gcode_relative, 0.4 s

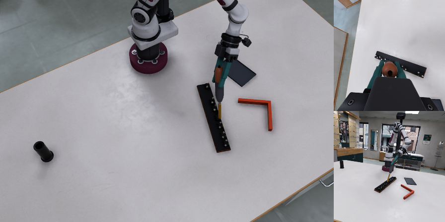R 364 101 190, 35 -46 -82, -91 3 -41, 31. Camera 888 -409 1184, -44 25 -86, 50 86 -1

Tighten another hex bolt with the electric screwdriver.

G91 G1 X13.8 Y-9.9 Z25.4 A5.0 B15.4 C0.6 S0.2
